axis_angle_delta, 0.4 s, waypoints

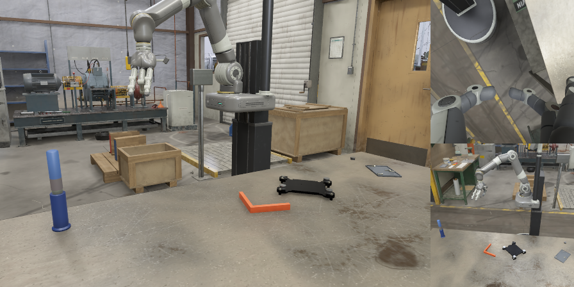R 558 136 336, 0 0 -100, 49 87 0, 23, tips 0 -24 158, 30 124 157, 0 22 160, -30 124 157. Base. Camera 971 1427 426, -49 -84 -22, -86 50 0

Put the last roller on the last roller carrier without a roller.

position: -0.3 1.2 0.0; rotation: 0.04 0.00 1.00 1.0; gripper: 2.3; thumb: 0.0 0.0 0.0; index: 0.0 0.0 0.0; middle: 0.0 0.0 0.0; ring: 0.0 0.0 0.0
base: 0.2 0.0 1.8
